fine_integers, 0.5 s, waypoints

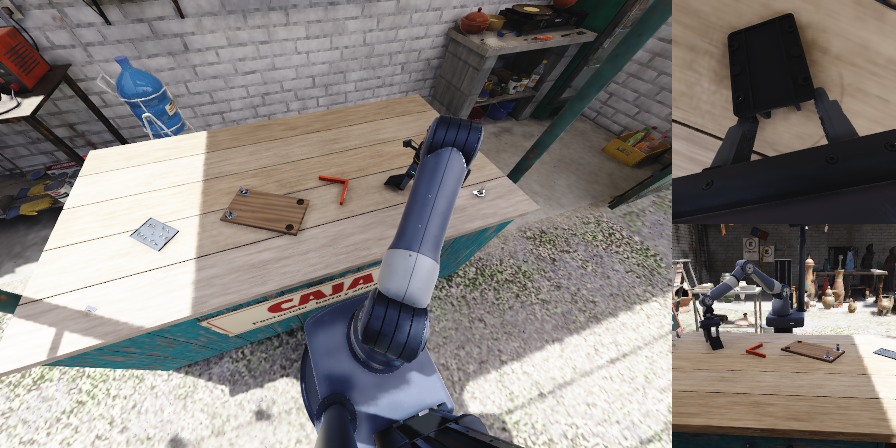R 564 -360 799, 17 13 -98, 62 -78 0, 56. Base. Camera 10 130 1469, 54 -18 -82, -31 -95 0
56403,-35963,79873,-28814,-10105,-3138,5626,0,0,0

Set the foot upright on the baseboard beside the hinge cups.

56671,-35731,77980,-28833,-10109,-3153,5626,6,-6,-1
